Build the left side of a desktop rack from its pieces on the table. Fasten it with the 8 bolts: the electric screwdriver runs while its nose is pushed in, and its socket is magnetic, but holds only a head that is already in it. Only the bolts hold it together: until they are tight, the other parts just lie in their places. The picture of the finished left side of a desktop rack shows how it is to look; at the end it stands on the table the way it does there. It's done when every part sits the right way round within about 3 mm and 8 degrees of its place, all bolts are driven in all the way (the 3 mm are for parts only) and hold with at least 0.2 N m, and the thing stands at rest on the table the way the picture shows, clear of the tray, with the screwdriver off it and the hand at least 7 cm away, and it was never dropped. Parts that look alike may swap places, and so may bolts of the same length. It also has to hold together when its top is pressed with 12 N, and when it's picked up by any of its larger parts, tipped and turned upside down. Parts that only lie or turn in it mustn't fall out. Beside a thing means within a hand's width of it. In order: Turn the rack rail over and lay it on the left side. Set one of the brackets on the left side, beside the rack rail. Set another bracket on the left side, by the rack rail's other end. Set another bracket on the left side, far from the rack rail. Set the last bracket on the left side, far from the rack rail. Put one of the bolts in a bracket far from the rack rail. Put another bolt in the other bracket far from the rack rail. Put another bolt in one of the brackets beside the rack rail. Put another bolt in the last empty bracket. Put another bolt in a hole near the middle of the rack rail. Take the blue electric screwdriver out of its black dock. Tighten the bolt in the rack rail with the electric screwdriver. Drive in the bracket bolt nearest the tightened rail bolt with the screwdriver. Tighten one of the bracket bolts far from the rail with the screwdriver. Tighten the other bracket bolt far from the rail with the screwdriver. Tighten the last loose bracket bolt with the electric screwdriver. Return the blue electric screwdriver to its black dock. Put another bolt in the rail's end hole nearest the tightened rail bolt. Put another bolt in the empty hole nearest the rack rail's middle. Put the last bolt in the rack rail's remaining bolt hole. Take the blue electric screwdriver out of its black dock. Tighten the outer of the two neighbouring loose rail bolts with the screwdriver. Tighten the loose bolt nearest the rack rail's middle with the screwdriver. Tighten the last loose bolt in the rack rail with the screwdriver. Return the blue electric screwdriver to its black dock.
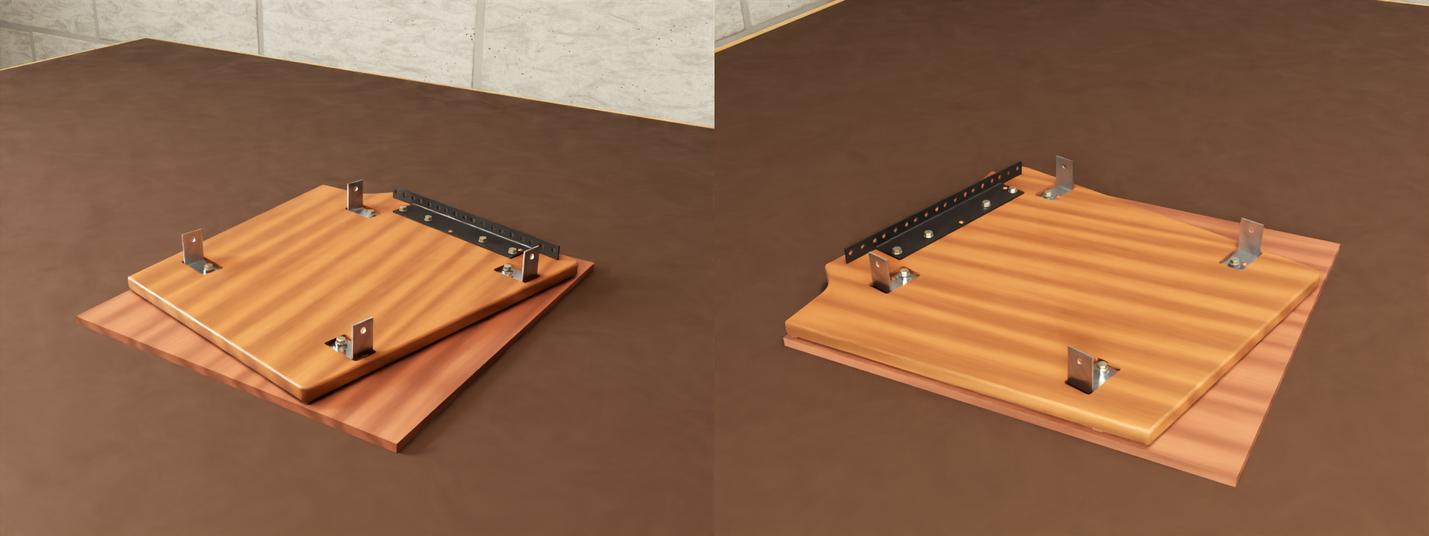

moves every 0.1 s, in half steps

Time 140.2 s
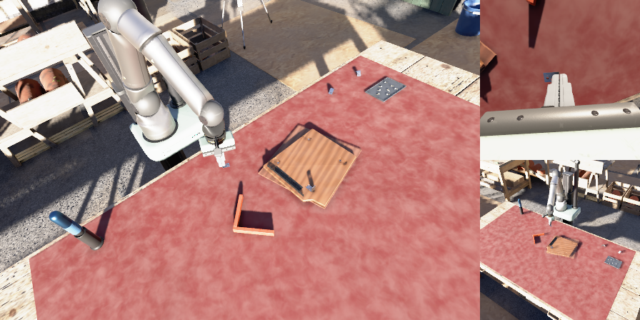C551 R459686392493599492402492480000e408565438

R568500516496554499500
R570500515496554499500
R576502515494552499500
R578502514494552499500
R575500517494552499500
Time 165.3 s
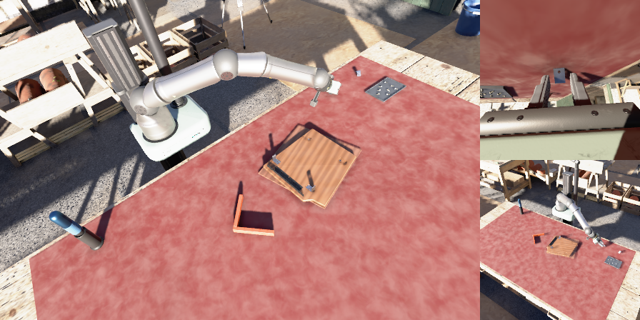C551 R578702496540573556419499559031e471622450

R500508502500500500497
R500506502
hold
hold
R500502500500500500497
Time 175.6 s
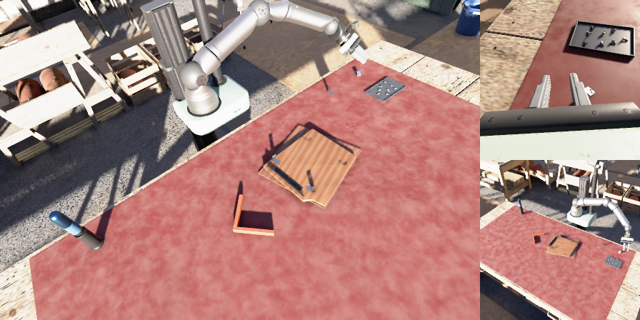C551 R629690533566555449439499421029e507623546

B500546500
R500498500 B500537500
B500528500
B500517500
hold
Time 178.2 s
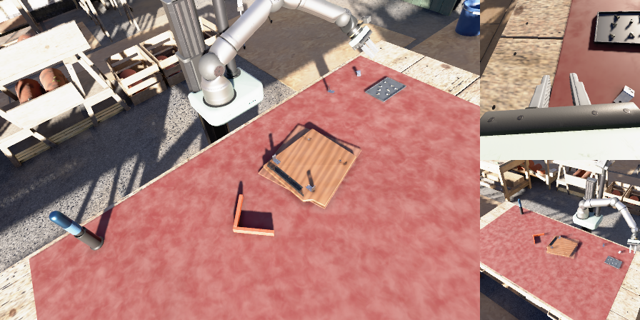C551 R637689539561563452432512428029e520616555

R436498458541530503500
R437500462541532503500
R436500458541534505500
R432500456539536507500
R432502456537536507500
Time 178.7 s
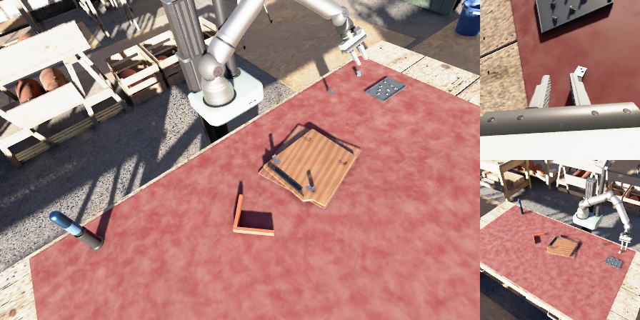C551 R619690526545581463413531461029e514597544

R432504460535538508500
R434502456535540510500
R434498454534540512500
R434500454530540512500
R434502456528542515500
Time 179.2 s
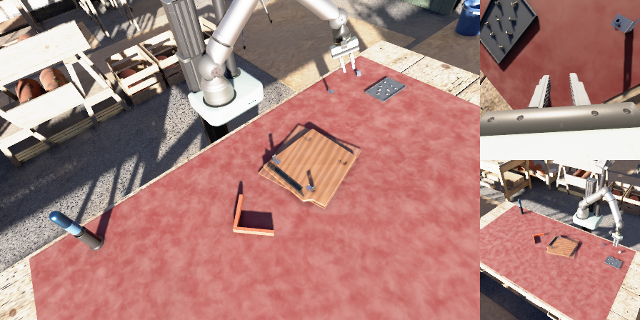C551 R599691514525594477404528506029e509585530

R436502454528542517500
R436500454526542517500
R434500454522544517500
R436500456520544518500
R445498463518538516500
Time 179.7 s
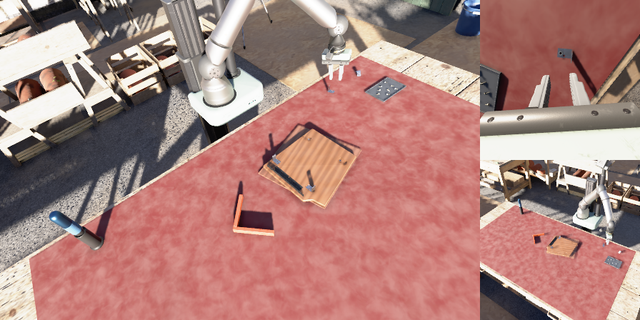C551 R581692502504600493413507549029e505579518

R456500471514530514500
R474506483507518509500
R487512492503508506500
R494512497
R498508498
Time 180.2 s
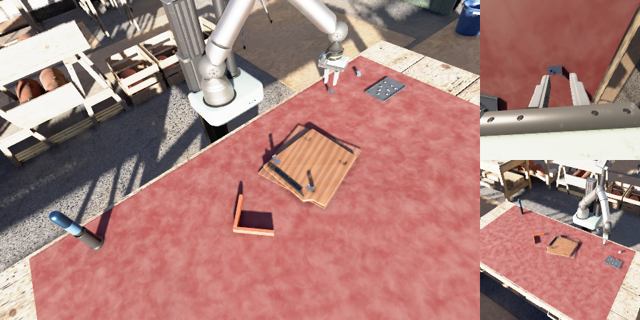C551 R575694499498600499420499559029e505579514

R500504500500500500500
hold
hold
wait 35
R500500500500500500487
R498510502
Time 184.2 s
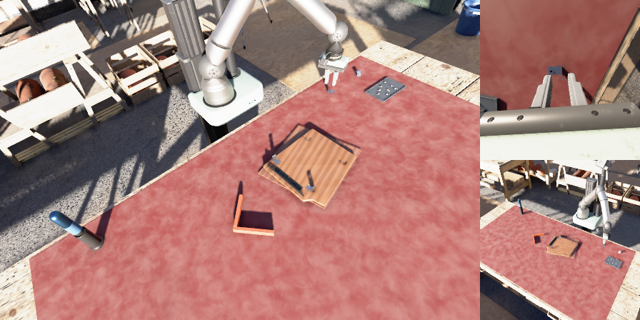C551 R575694499498600499420499559016e506579514

R495526505500498500490
R497530504
R500524500
R500518500
R500514500
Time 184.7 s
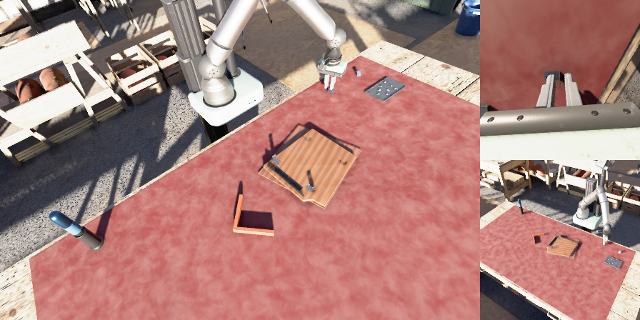C551 R575701499498600499419499559014e508581514

R500508500
R500504500
R500502500500500500486
hold
hold
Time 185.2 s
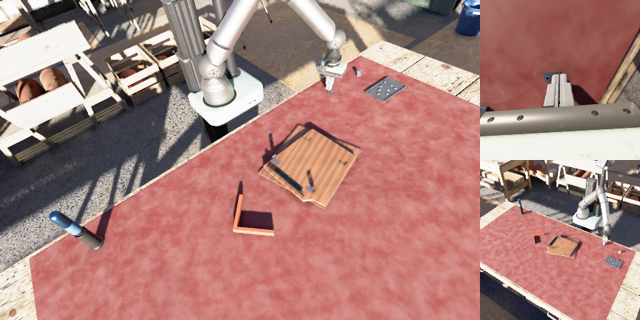C551 R575701499498600499419499559000e509582514

hold
hold
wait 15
R500488500
R500472498
R495448491
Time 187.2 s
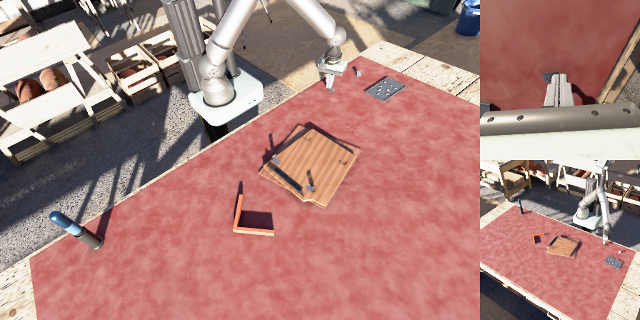C551 R575697499498600499419499559000e508580514

R487426479500502500500
R475436459498506502500
R461468434499508504500
R453490417499510504500
R450498409497510504500
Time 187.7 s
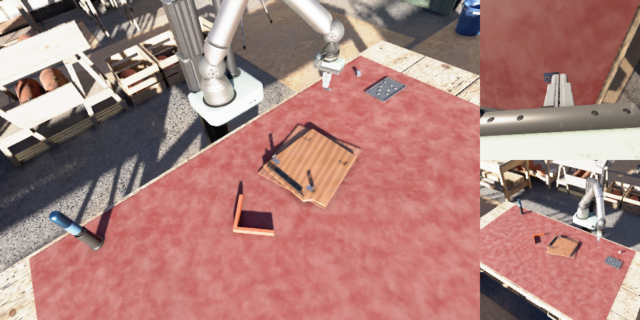C551 R565686483495600497423498564000e498573509

R451500411497508504500
R451500415497508504500
R449496418496510502500
R450498420496510502500
R451500417497510504500
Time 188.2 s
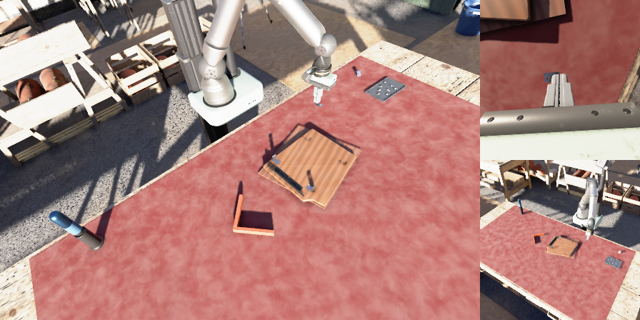C551 R551686459492600495429498571000e494571502

R455502417497510504500
R455502415496510502500
R453502413496510502500
R453502413497508504500
R453500413495508505500
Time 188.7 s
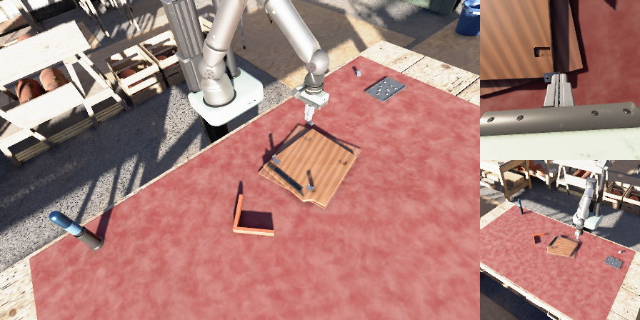C551 R538686436488599493436498577000e495572493

R463512430496508502500
R476532455498506500500
R489538475
R497530492
R502518500
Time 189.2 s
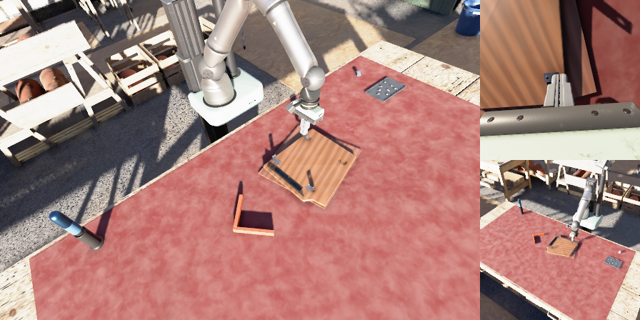C551 R534693427487599492439499579000e499576487

R502510502
R500506502
hold
hold
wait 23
R504502503
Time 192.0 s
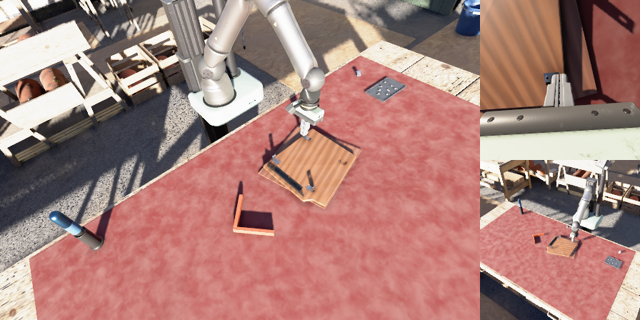C551 R534694427487599492439499579000e499576487

R507506509
R509508509498500502500
R507508505
R504506503500500500500
R500504502
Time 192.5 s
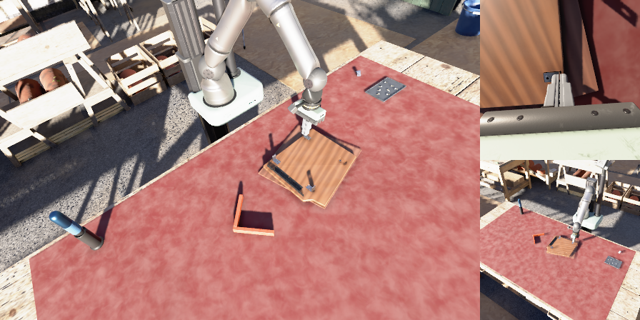C551 R536696429486599491439499579000e501577488

R500504502
hold
R502502500505500493500
R502504500509500489500
R500504498510500487500
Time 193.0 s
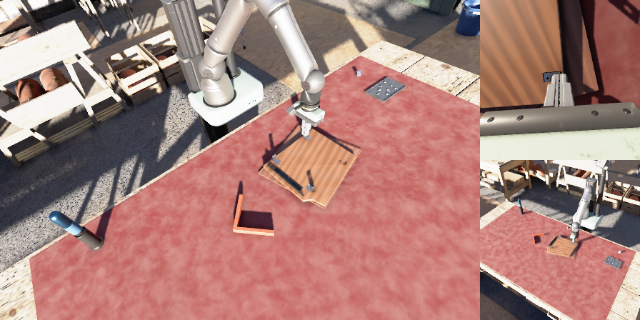C551 R536697429491599495439499579000e500577486

R500504498510500487500
R500504498507500491500
R500504498
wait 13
R502504500
hold
hold
hold
hold
hold
hold
hold
hold
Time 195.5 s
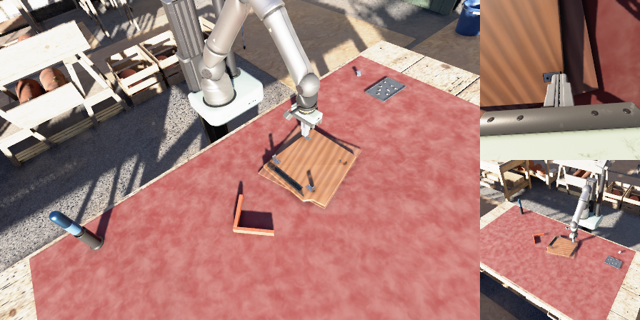C551 R536697429498600499439499579000e497576482

R502504500500500500514
R502504500500500500509
hold
hold
hold
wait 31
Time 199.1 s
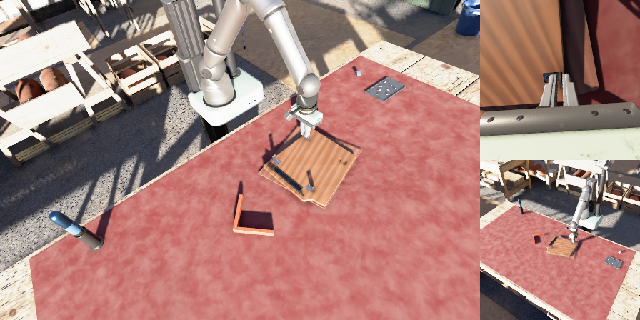C551 R536698429498600499439499579008e497576482

R498492498
R498476498
R503458508498498500500
R517444526494494499500
R534450546490488499504
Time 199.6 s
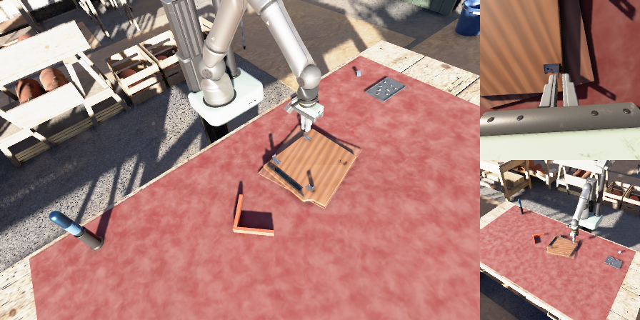C551 R537689431498600497437501578008e493572487

R550476562486482500500
R561496571484480502503
R562500573484480502500
R561500571482478502503
R561500571482478502500
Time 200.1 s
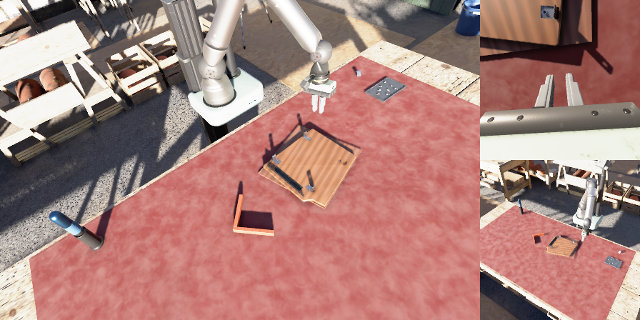C551 R553686449499598482424511564017e494571500

R564500573482480502503
R561500571482480504500
R560500573484480504500
R560498575482480504500
R556498576483480506505
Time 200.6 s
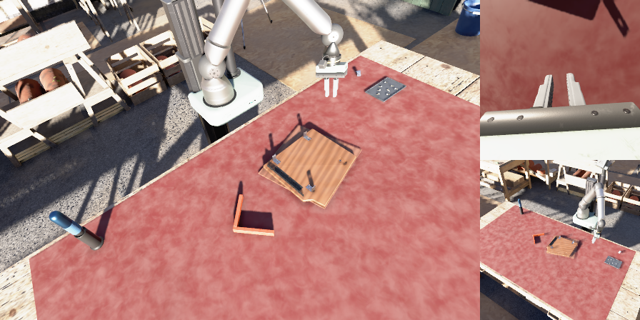C551 R570685469500594466412517545020e501576515

R554502574483480506500
R555504572483480506503
R560502575483480508500
R560502575483480508500
R558504573481482508500
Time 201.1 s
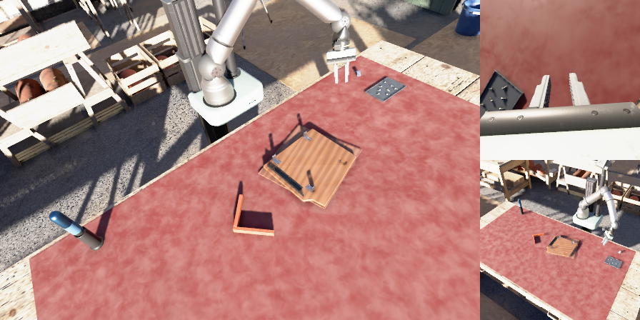C551 R587685490502587451404516525028e509585530

R558504573481482510505
R560504575483482510500
R560502573483482510503
R560502573481482510500
R562502573481482512500
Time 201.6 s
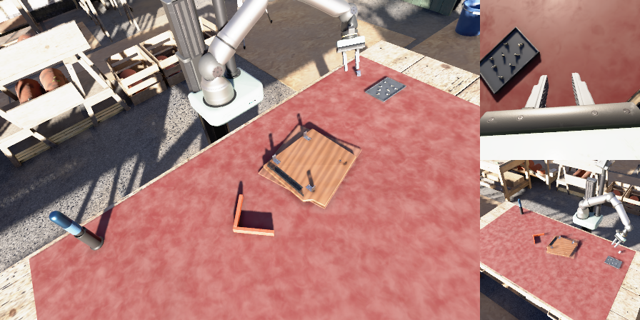C551 R603686511503577437401508506036e519602542

R562500573481484512500
R552510562483486510504
R534530544489490507500
R519538524495494505500
R509532507
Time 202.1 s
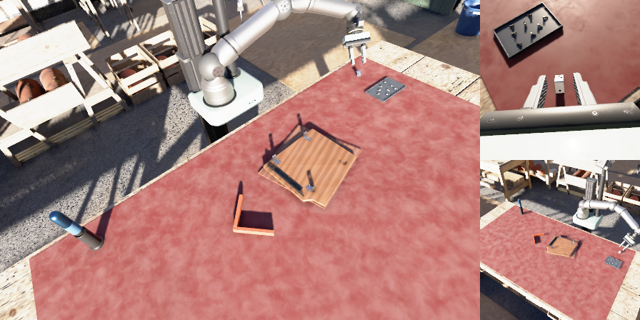C551 R615690525503569428400499494040e527624548

R502522500
R502512498
R502506500
hold
hold
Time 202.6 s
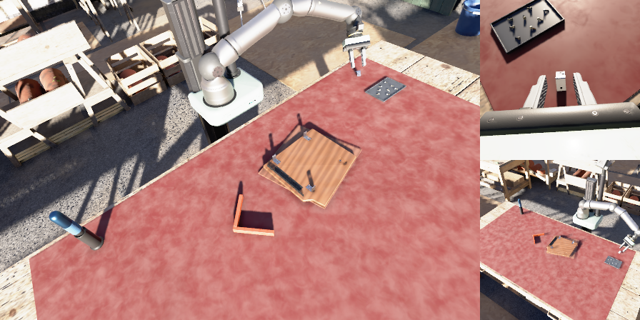C551 R616694525504569428400499494040e528626548

hold
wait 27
R500502500500500500497
R498514500
R498526500500502500497
R500526502
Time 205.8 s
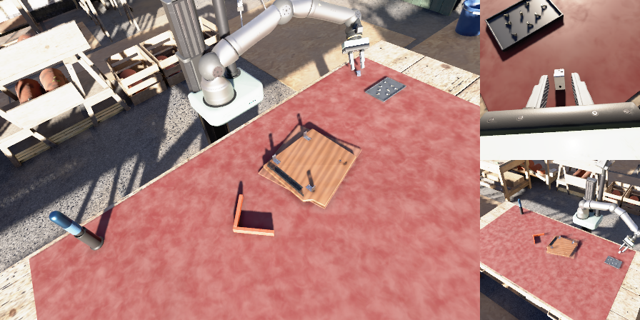C551 R615698525503569428400499495035e529627548

R502520500500502500497
R502514500
R500510500500500500497
R500504500
R500502500
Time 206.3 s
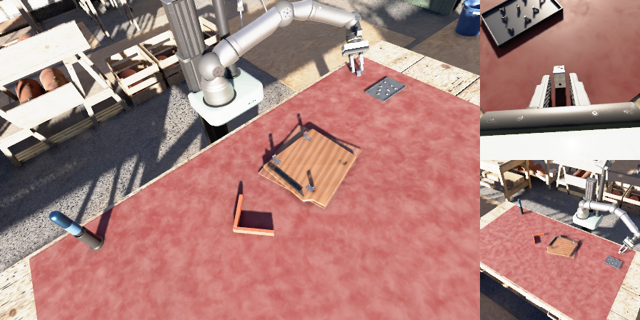C551 R616700525503569428400499495029e530630549

R500502500500500500497
R500500500
R500500500500500500497
hold
R500500500500500500497
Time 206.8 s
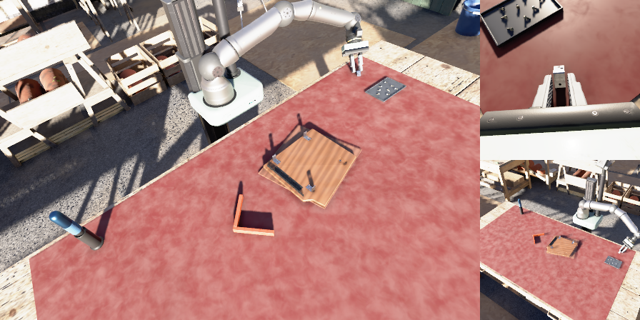C551 R616701525503569428400499495020e530630549

hold
R500500500500500500497
hold
R500500500500500500497
hold
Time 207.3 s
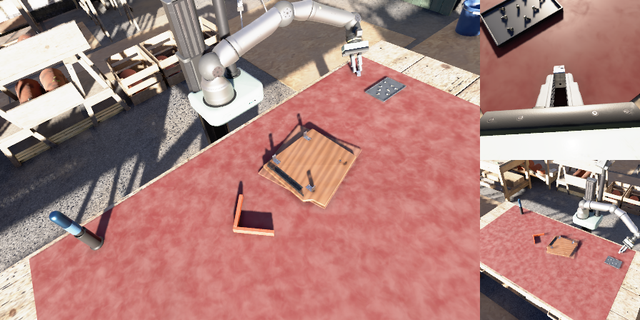C551 R616701525503569428400499495016e530630549

R500500500500500500497
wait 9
R500496500502500500500
R500486502512500500500
R500474502524500501500
R500468502534500502500
R500472502543500503500
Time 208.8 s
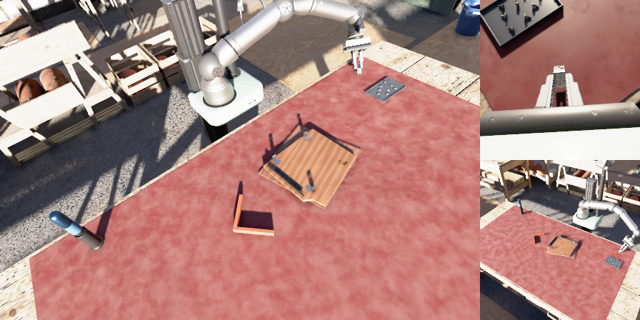C551 R616696526502580440400499495016e529621543

R500486498551500504500
R500496498559500505500
R500500498561500504500
R500500498561500502500
R498502500561500502500
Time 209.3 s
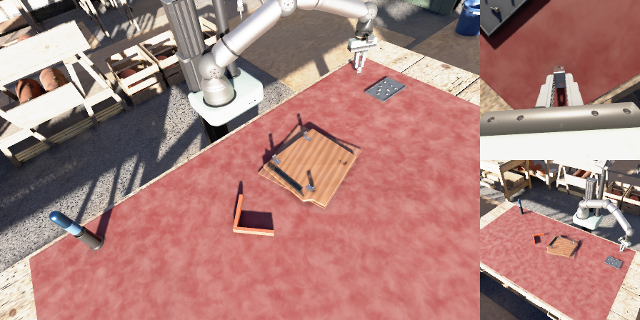C551 R616695526500599489400499494016e529608522

R498502498563500504500
R500502498563500504500
R500502498561500504500
R500504498561500504500
R501504496563500502500
